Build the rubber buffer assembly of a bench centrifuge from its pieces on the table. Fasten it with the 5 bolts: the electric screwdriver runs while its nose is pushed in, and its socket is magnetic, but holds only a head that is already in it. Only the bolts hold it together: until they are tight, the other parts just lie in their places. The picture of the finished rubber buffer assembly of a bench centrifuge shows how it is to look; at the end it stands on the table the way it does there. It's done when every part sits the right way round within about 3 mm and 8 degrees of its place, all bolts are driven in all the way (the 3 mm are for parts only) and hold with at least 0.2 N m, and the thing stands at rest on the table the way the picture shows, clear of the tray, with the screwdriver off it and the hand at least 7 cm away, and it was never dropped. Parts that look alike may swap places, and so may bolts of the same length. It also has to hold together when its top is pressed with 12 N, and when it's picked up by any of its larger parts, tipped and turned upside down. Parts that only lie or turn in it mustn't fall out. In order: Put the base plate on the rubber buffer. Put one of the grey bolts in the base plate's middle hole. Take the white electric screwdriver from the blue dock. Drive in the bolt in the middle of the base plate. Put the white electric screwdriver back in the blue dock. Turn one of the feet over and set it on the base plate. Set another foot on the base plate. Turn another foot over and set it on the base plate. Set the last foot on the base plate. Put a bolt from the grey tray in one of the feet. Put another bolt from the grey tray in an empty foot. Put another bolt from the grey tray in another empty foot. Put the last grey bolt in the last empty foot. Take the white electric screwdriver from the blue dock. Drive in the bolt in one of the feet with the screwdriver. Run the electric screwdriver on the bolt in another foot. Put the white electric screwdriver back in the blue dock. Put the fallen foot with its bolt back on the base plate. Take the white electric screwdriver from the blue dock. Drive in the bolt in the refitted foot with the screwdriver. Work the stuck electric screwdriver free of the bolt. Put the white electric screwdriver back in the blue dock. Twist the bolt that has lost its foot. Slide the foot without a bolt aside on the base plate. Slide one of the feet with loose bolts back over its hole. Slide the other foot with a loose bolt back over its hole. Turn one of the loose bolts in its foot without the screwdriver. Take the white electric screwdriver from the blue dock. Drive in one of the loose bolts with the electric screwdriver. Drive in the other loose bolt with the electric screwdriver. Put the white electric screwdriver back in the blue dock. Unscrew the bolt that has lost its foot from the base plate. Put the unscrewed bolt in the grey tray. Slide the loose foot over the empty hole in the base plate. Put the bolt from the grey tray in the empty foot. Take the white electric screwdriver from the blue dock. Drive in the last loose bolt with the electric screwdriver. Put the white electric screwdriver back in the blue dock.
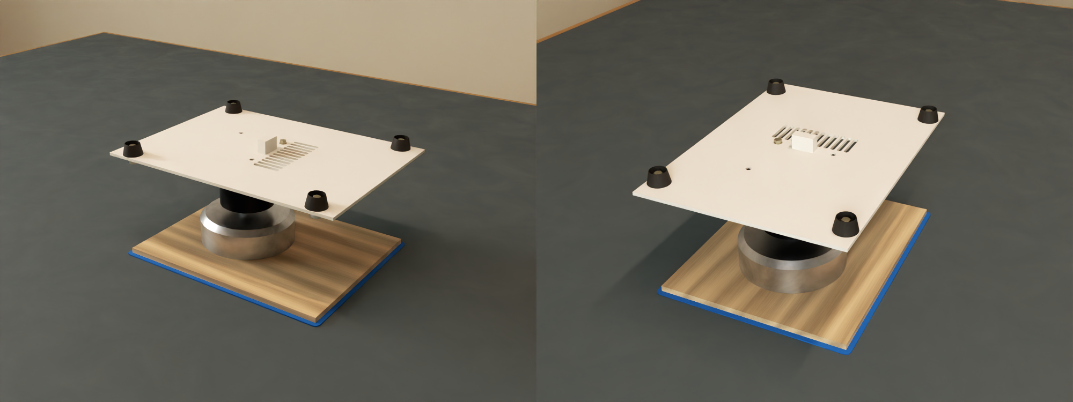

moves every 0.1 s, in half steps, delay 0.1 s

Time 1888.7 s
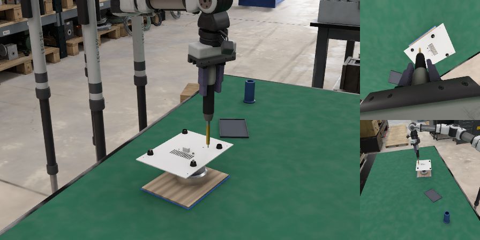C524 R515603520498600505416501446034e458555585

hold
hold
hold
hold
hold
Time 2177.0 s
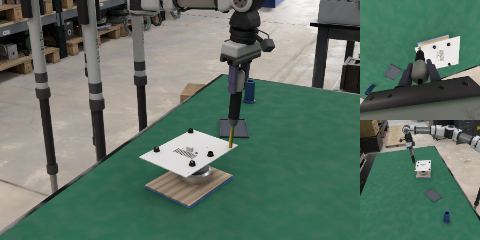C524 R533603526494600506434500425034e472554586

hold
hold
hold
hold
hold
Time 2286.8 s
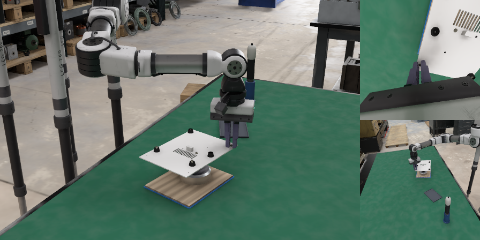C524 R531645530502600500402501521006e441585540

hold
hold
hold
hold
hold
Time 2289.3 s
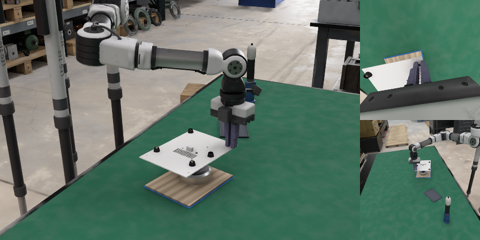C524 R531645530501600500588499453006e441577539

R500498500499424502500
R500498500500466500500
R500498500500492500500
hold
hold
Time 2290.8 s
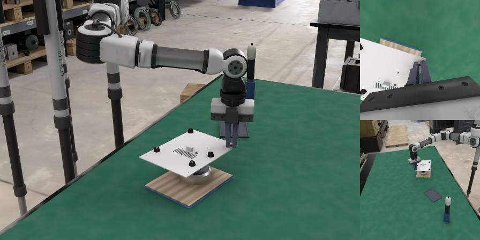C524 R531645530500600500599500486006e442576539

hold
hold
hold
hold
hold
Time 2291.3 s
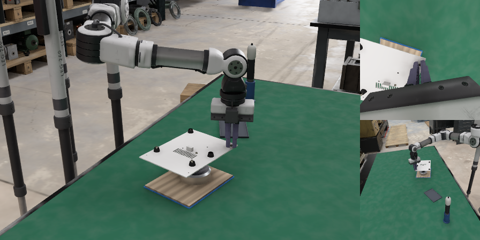C524 R531645530500600500599500486006e442576539

hold
hold
hold
hold
hold
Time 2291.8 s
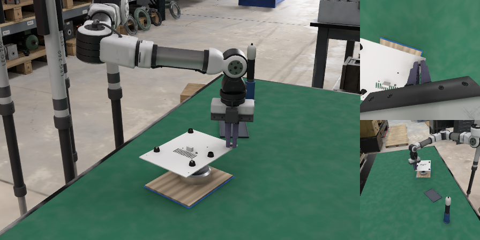C524 R531645530500600500599500486006e442576539

hold
hold
hold
hold
hold
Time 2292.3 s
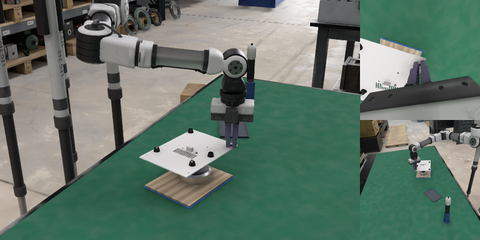C524 R531645530500600500599500486006e442576539

hold
hold
hold
hold
hold
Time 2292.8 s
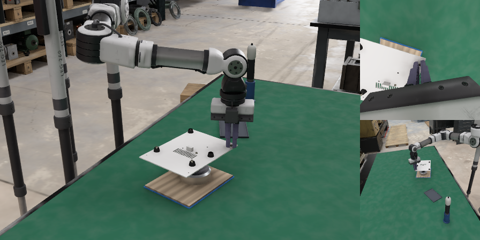C524 R531645530500600500599500486006e442576539

hold
hold
hold
hold
hold
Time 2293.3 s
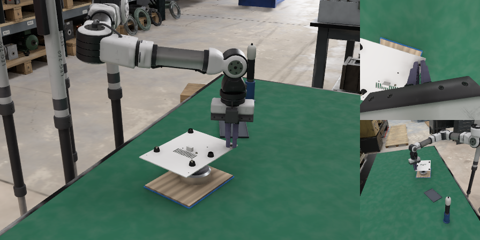C524 R531645530500600500599500486006e442576539

hold
hold
hold
hold
hold
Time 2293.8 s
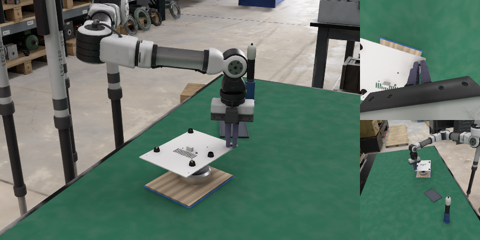C524 R531645530500600500599500486006e442576539

hold
R500500500500500500514
R500500500500500500508
hold
hold
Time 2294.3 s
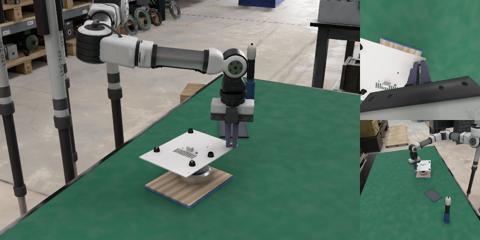C524 R531645530500600500599500486006e442576539

hold
hold
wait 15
R500498500500500500486
hold
hold
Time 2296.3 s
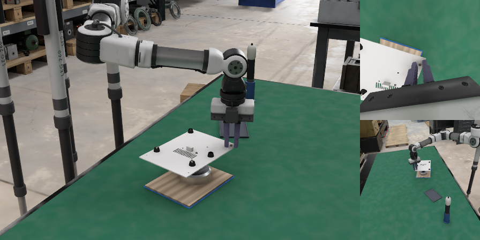C524 R531645530500600500599500486014e442576539

hold
hold
hold
hold
hold
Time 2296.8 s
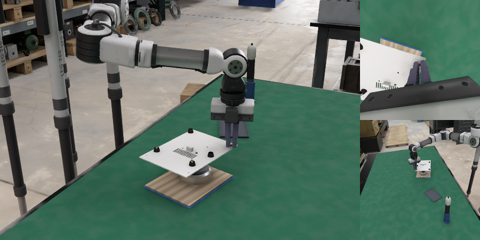C524 R531645530500600500599500486006e442576539

hold
hold
hold
hold
hold
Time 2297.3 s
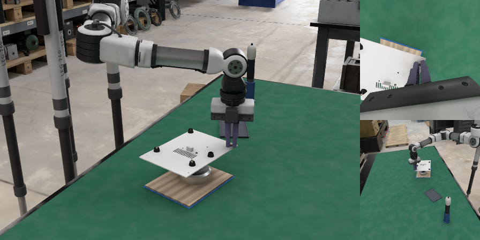C524 R531645530500600500599500486006e442576539

hold
R500500500500494500500
R500500500500480500500e497506500
R500500500500468500500
R500500500500460500500
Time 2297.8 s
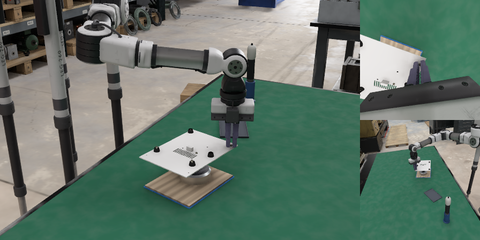C524 R531645530500600500600500497006e441576539

R500500500500458500500
R500500500498460499500
R498500499498462499500
R498500499500464500500
R500500500499472502500
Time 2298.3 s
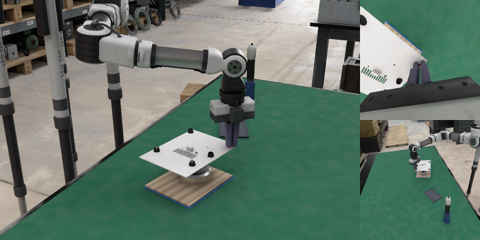C524 R531645530501600500595499531006e441576539

R500500500499484502500
hold
hold
hold
hold
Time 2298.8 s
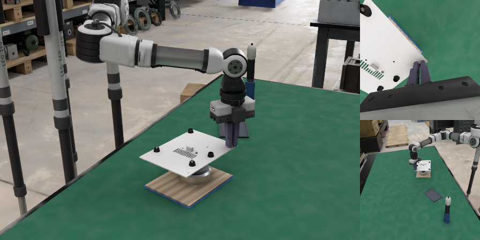C524 R531645530501600500593500538006e441575539

R500500500500500500514
R500500500500500500508
hold
hold
hold
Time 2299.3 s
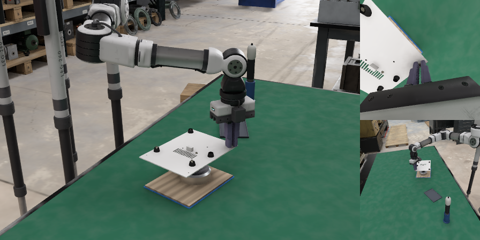C524 R531645530501600500593500538014e441575539

hold
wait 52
R500500500500514500500
R500498500500554500500
R500496500500594500500
R500496500501614498500e499510502
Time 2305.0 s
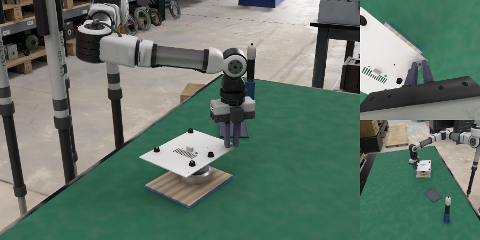C524 R531645530500600500600500506014e442575539

R500498500501618498500
R500500500503618500500
R499502502502618501500
R500500500500618500500
R500500500500618500500
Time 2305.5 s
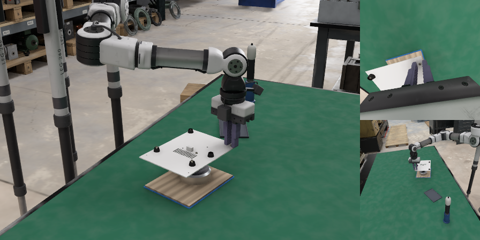C524 R531644530500600500557500418014e441577539

R500500500500618500500
R500498500501618498500
R500498500501618498500e497514500
R500498500500620500500
R500500500502618501500
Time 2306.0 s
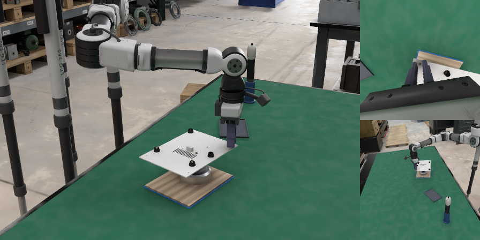C524 R531644530501600500460501408014e441580539

R500498500502618501500
R500500500501618498500
R502502501500618500500e499518502
R500502500500618500500
R499502502502604501500
